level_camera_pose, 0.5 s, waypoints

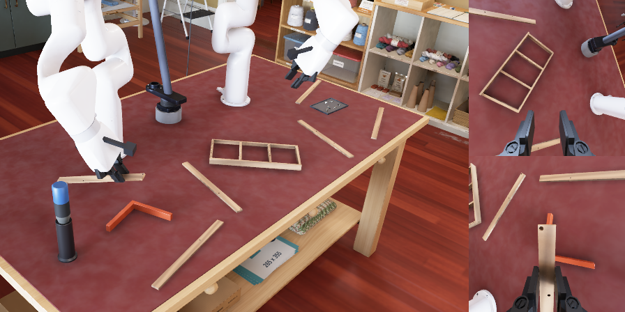R -254 762 1178, 44 87 21, -25 34 -90, 20. L 252 637 1629, -50 86 11, -45 -36 81, 34. Camera 915, 4 51 86, 100 -8 0
R437691544544587521475534410020 L563659657450586511455464581034

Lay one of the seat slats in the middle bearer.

R473675558571563533489555417016 L562661652416554490454440566034
